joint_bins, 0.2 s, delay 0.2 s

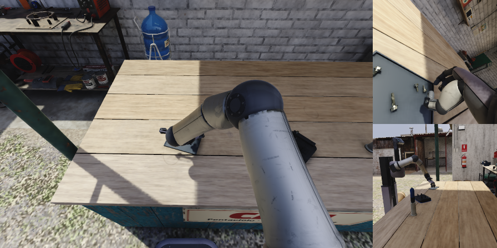R joints 117 -6 30 95 -99 -60 141, 533 -41 21, 11 -11 -99, 74 -65 15, 10, tips 14 24 90, 15 55 91, 5 37 62, -8 34 55. Torso joints 697. Base. Head 0 50. Camera 128 -1 605, 64 0 -77, 0 -100 0

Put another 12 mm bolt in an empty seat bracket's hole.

126 127 128 125 130 127 128 31 128 128 128 128 128 128 128 128 128 128 128 128 128 128 128 128 128 128
